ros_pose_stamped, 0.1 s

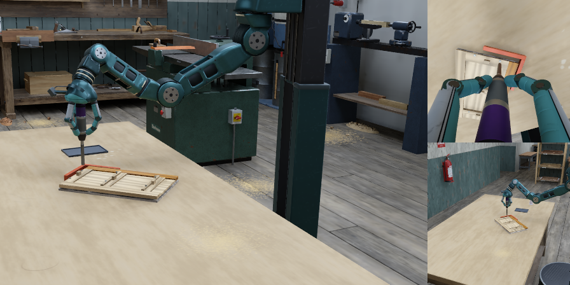R 649 148 153, 1 4 -100, -67 -74 -3, 23, tips 0 -20 151, 16 9 150, -17 10 150. Base. Camera 550 1946 593, -17 -95 -26, -99 17 3
pose: {position: {x: 0.6488, y: 0.1476, z: 0.1528}, orientation: {x: -0.933, y: 0.359, z: 0.002, w: 0.018}}
gripper: {position: 0.0228}
thumb: {thumb_x: 0.0000, thumb_y: -0.0204, thumb_z: 0.1507}
index: {index_x: 0.0163, index_y: 0.0094, index_z: 0.1504}
middle: {middle_x: -0.0173, middle_y: 0.0100, middle_z: 0.1500}
base: {forward: 0.0000, left: 0.0000, turn_left: 0.000}

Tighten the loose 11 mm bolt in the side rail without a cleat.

pose: {position: {x: 0.6518, y: 0.1461, z: 0.1427}, orientation: {x: -0.933, y: 0.358, z: -0.002, w: 0.023}}
gripper: {position: 0.0081}
thumb: {thumb_x: 0.0010, thumb_y: 0.0036, thumb_z: 0.1367}
index: {index_x: -0.0047, index_y: -0.0096, index_z: 0.1345}
middle: {middle_x: -0.0012, middle_y: -0.0120, middle_z: 0.1360}
base: {forward: 0.0000, left: 0.0000, turn_left: 0.001}
